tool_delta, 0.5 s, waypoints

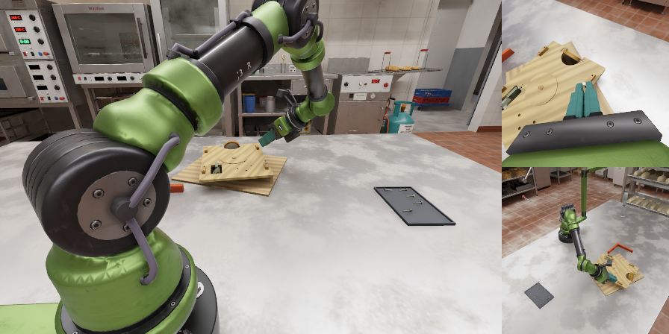R 41 244 715, -62 64 46, 61 2 79, 6. Camera 314, -1 43 90, 100 1 0

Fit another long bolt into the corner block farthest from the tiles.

R505500512500500500499
